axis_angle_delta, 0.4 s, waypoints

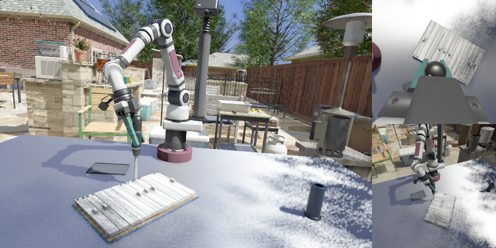R 323 -105 166, 14 41 -90, 95 -30 0, 31. Camera 1064 57 396, -98 -1 -21, -3 100 7

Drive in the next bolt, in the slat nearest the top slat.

position: 0.0 0.0 -1.1; rotation: 0.88 0.42 0.19 0.2; gripper: 0.0
